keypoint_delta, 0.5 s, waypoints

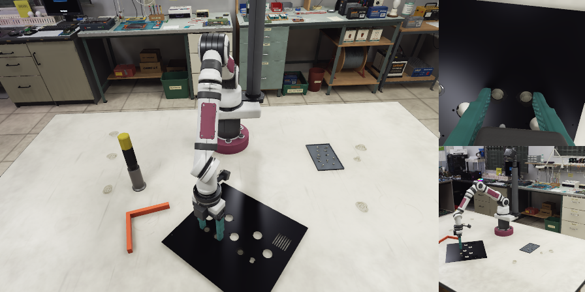R -45 653 443, 1 100 0, -79 0 61, 52. Camera 675, -2 62 78, 100 3 0

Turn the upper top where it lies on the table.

R500495497492500508505500490
